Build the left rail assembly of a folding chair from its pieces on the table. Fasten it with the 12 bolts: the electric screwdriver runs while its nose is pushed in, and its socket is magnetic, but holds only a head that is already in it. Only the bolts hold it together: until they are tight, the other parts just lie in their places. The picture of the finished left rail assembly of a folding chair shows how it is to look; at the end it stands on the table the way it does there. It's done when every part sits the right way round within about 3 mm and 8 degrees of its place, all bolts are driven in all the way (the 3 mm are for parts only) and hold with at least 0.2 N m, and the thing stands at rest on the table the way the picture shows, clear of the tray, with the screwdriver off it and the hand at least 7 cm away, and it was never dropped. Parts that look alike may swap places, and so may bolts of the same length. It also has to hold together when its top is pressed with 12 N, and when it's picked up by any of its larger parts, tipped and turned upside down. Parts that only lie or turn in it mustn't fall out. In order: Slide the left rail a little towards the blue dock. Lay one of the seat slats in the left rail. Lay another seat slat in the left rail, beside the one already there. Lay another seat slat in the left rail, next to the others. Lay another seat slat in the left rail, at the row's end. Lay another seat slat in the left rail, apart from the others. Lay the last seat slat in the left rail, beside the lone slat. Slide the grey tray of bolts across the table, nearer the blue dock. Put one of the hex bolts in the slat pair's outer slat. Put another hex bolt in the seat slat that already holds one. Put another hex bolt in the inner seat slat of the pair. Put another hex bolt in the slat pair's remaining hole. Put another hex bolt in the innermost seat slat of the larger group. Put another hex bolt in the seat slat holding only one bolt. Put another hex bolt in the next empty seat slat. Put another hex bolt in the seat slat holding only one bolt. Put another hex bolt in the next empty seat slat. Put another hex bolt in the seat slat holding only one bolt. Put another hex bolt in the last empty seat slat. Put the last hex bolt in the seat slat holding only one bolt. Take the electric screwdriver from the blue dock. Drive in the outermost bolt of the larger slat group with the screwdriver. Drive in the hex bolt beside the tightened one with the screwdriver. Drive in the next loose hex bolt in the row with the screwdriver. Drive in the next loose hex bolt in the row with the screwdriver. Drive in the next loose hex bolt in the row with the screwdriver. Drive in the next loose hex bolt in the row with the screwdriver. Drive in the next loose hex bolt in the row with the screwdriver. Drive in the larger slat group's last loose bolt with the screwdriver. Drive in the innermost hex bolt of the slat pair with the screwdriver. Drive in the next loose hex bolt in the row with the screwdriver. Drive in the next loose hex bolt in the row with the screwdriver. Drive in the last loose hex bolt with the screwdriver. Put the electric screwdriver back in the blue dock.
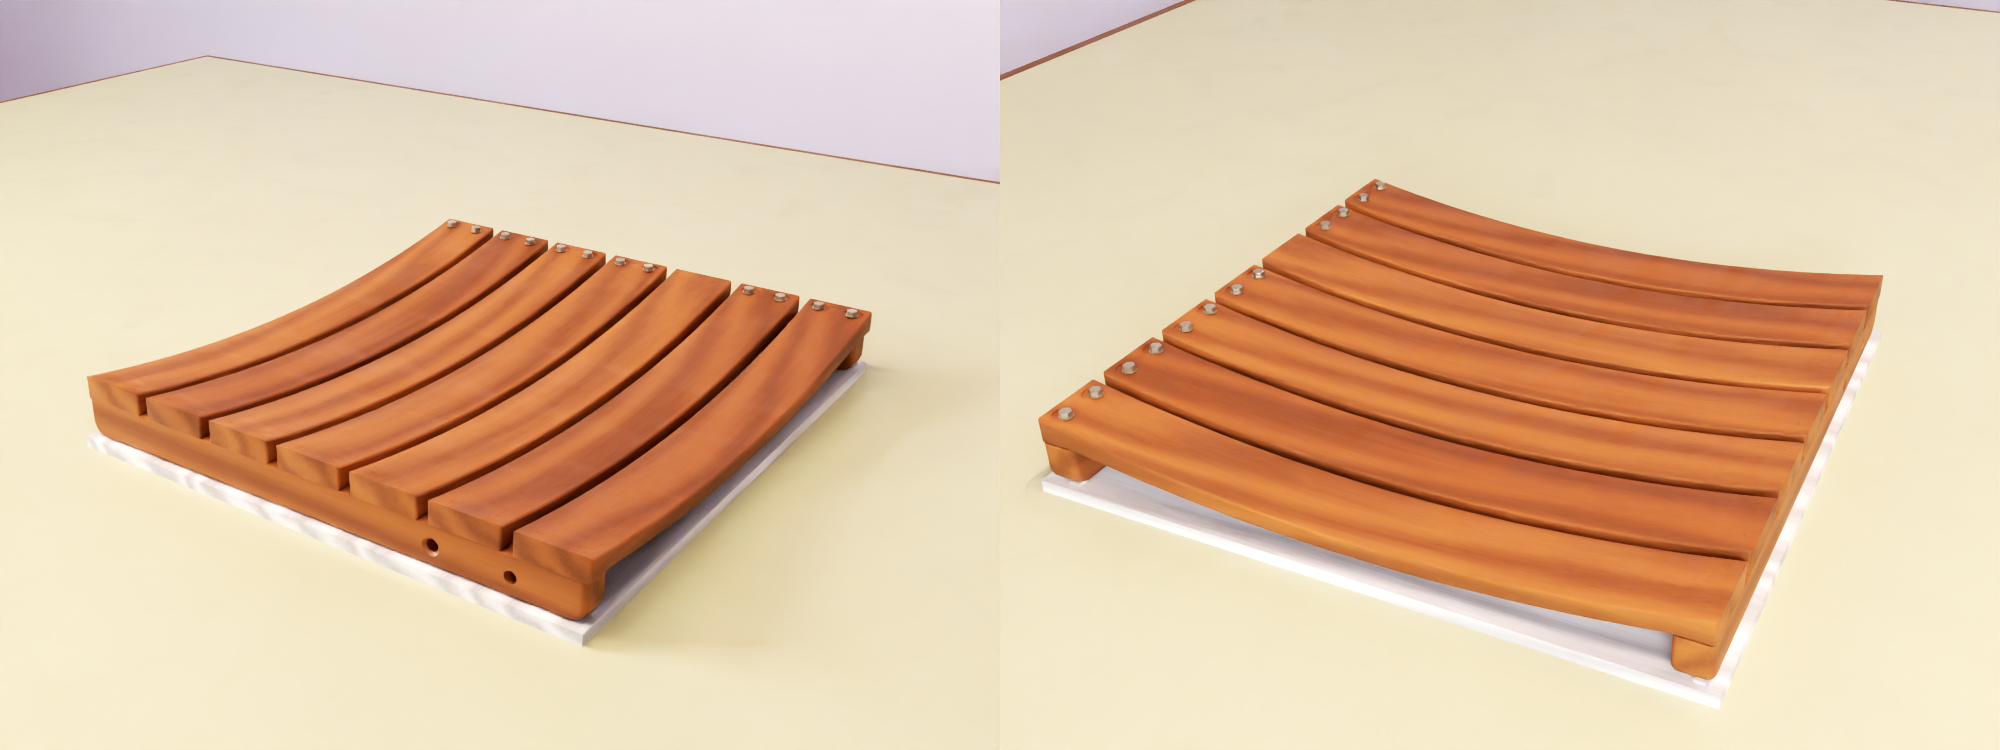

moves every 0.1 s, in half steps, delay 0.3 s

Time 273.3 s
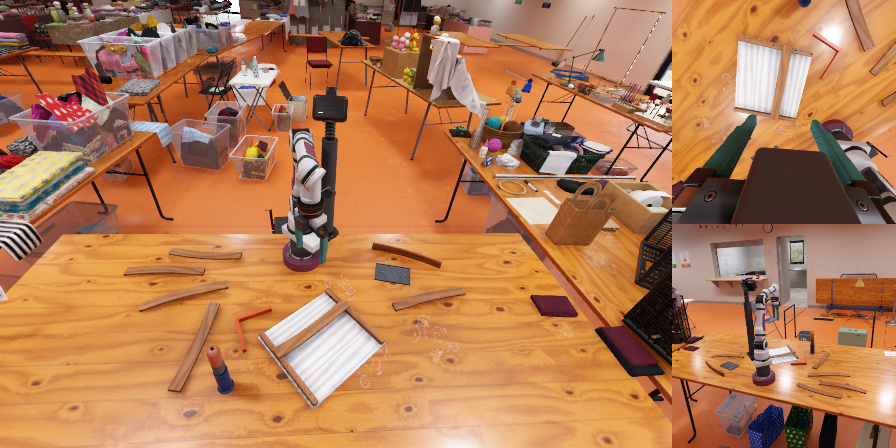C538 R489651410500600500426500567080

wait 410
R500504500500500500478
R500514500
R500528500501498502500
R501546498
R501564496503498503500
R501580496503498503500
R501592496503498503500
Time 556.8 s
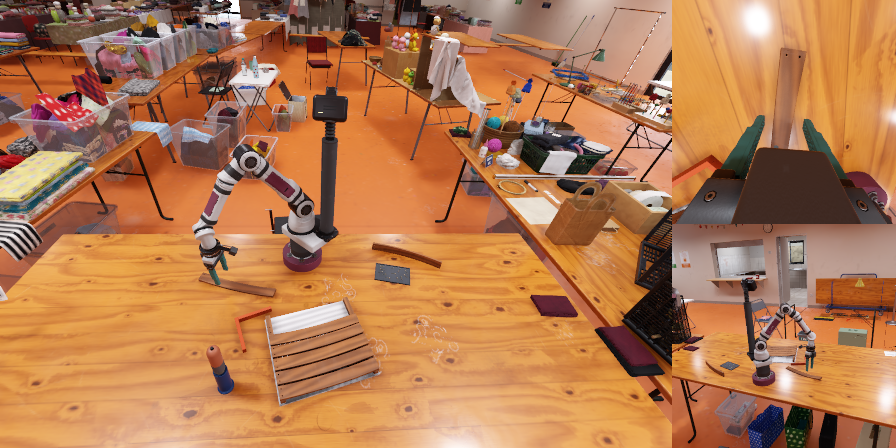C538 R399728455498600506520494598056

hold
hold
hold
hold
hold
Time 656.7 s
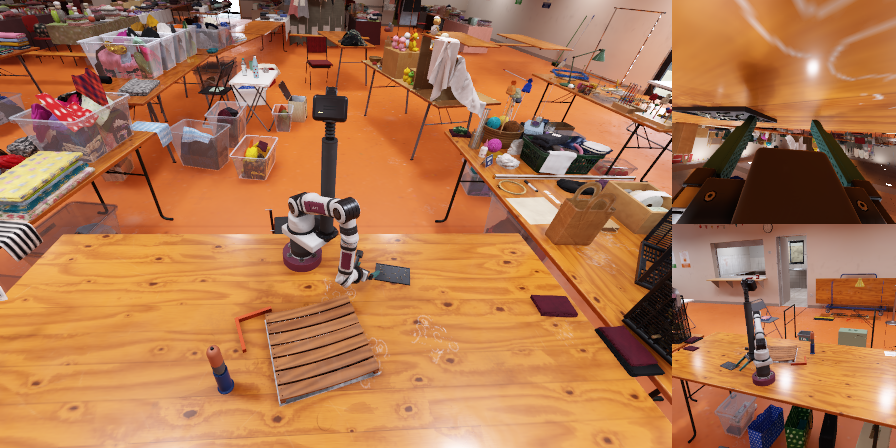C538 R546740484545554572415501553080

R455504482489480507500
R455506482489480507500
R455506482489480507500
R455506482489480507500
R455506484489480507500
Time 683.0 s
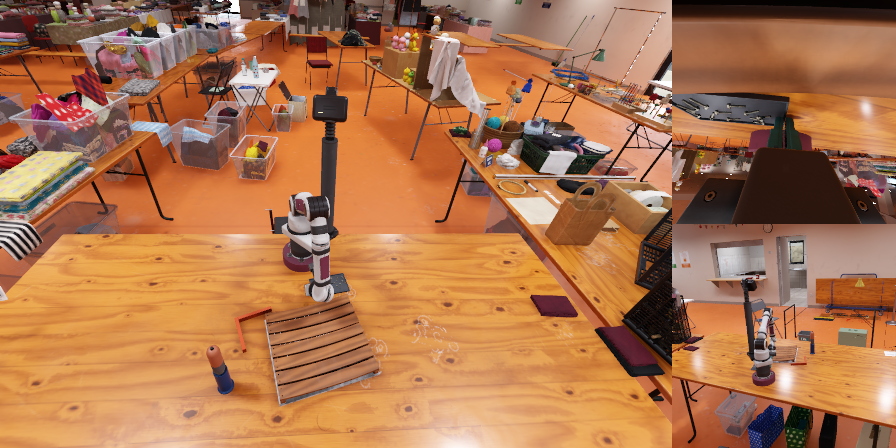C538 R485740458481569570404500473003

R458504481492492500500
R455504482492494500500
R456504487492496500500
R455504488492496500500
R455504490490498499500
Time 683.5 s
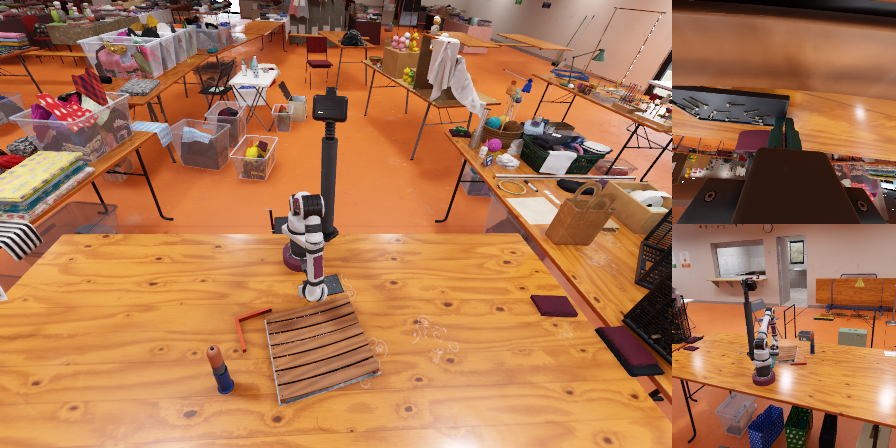C538 R478740454479572566405501469003

R456504493490500499500
R456504495492502500500
R455504497494502500500
R456504501492504500500
R455504503492504500500
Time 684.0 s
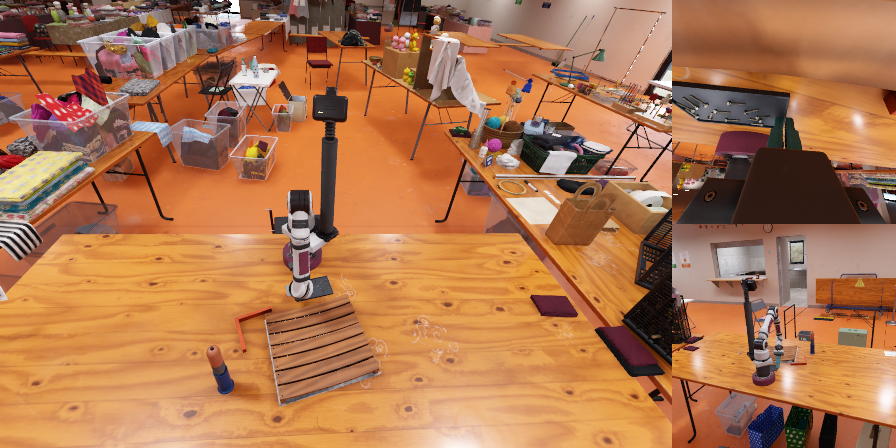C538 R468740452481577561405500470003

R455504503492504500500
R455504503494504500500
R455504503494506500500
R456504501492506500500
R453504502491504501500
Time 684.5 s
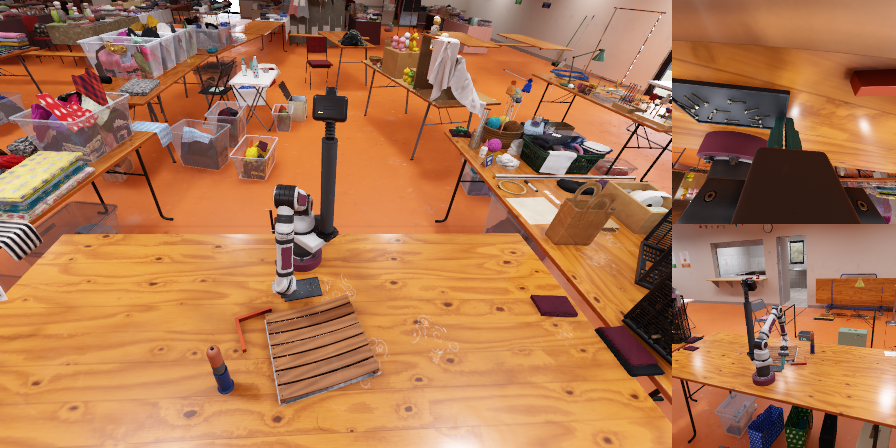C538 R457740452486581558403501475003

R453504504491502501500
R453504502493502502500
R454504499494502500500
R453504496492500500500
R453504496491500501500
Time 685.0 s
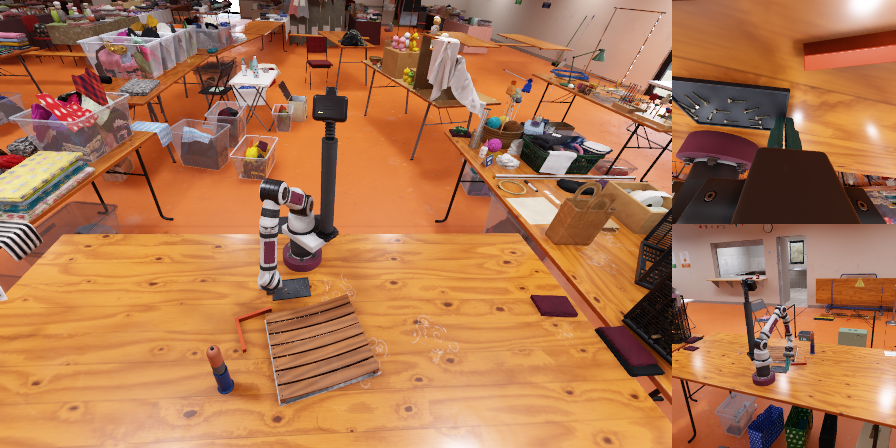C538 R447740453490584553402501480003

R453506496491500501500
R454506494491498501500
R452506494
R452506494493496502500
R450506491493496502500
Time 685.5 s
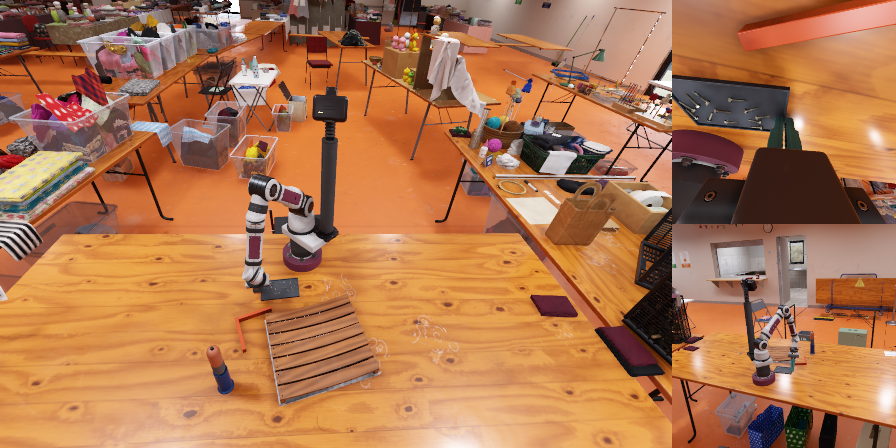C538 R436740453493587548402501482003

R449506491493496502500
R449506489495496503500
R452506487497494503500
R452506485497494503500
R452506485498494501500
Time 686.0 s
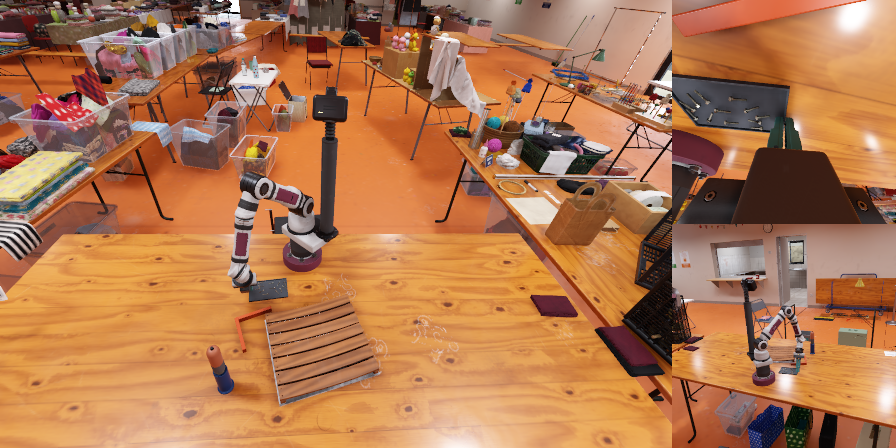C538 R425740451492589545402501480003

R451506483498492501500
R453506483497492503500
R455506482497492503500
R456508480497492503500
R454508480497492503500
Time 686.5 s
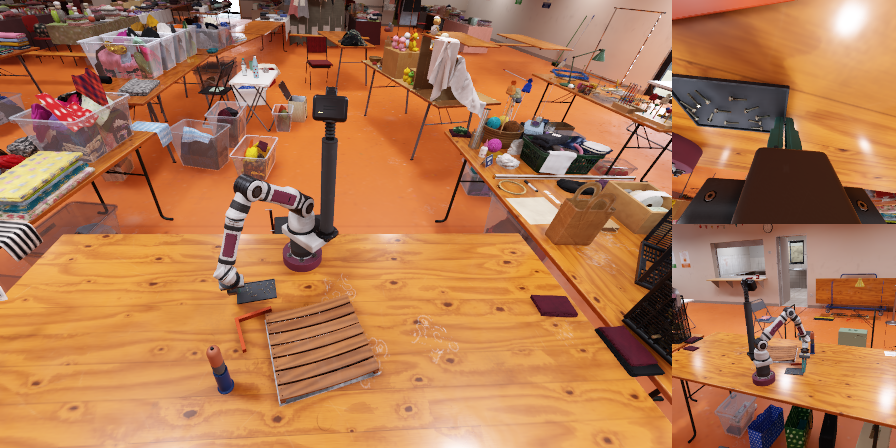C538 R413740448491589544403502476003

R454508480497492503500
R454506480497492503500
R454506480497492503500
R454506480497492503500
R456506480497492503500
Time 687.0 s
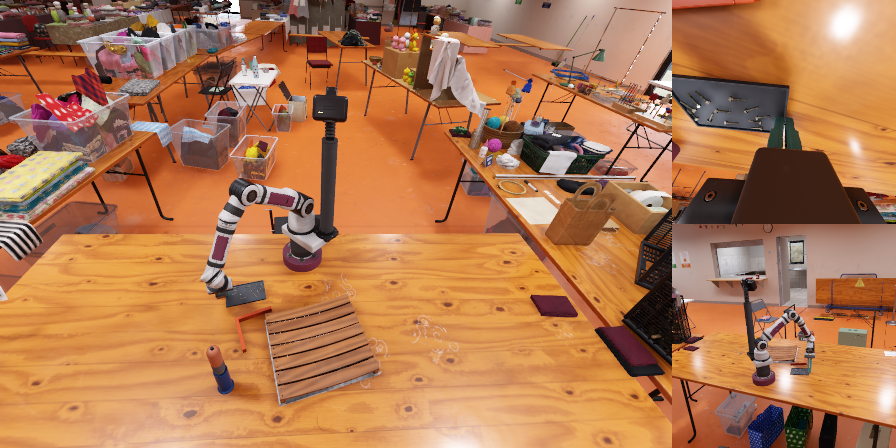C538 R402740443488589543405502469003

R456506478497492503500
R455506476497492503500
R455506476497490503500
R457506476498490501500
R458506474498492501500
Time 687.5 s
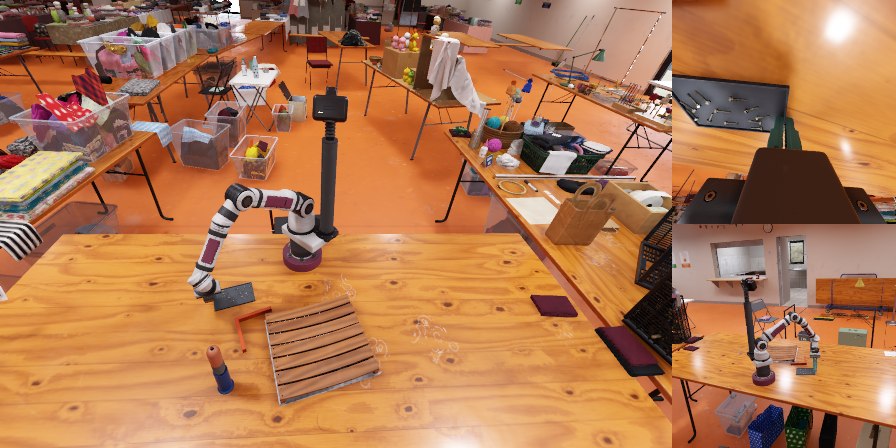C538 R393740438485589542407501464003

R458506474497494503500
R456504474497492503500
R455504476497492503500
R466504481
R475504486497496503500
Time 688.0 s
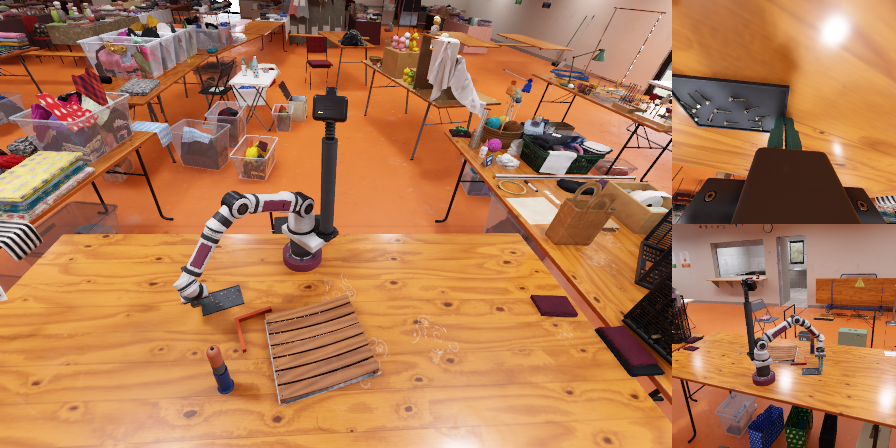C538 R384740433483590541409502459003

hold
R491504495
R495504496
hold
hold
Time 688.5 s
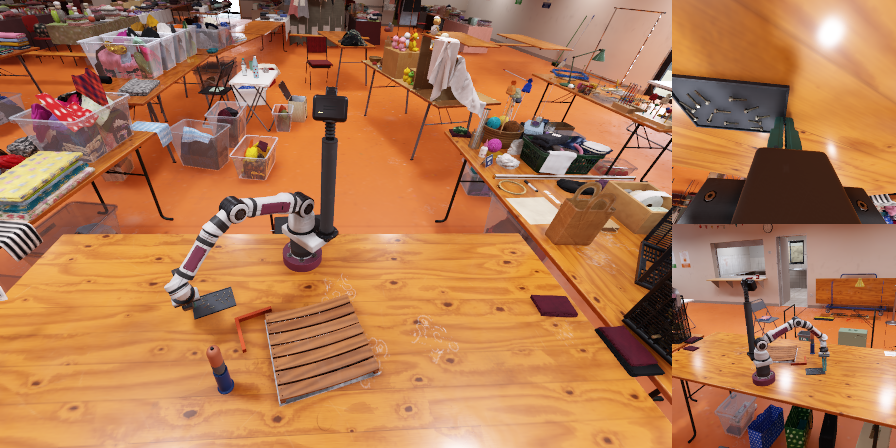C538 R378740429481590540410501456003

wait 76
R496504493498494501500
R500504485498490501500
R508504475498484501500
R514504467498478499500
R516504469498478499500
R512504474498482499500
R506504487498488499500
hold
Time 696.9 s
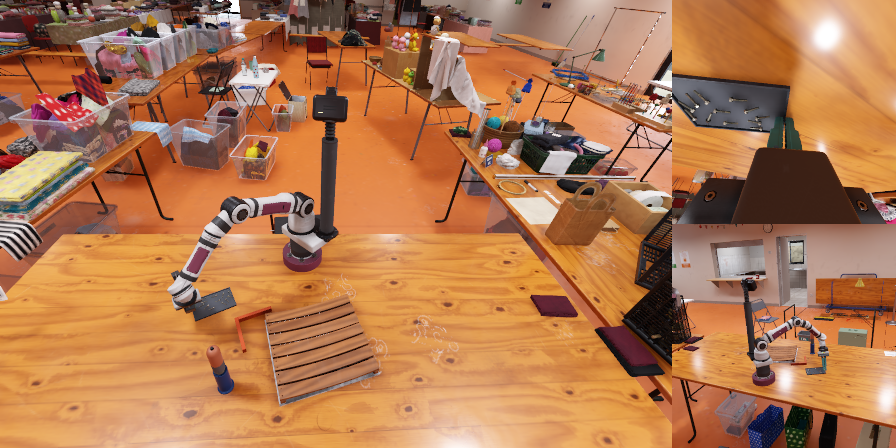C538 R379740426476589538415500447003

hold
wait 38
R503504497499498498514
R503504497499498498507
hold
hold
